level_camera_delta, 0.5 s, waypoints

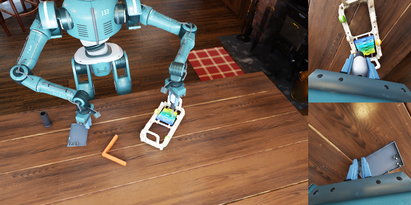R -331 1044 821, 0 100 0, -27 0 -96, 12. L 122 899 872, 1 100 -1, -55 1 84, 34. Base. Camera 1074, 2 72 69, 100 -2 0

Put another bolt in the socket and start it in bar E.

R500500500 L500500501500500500466 B500500500
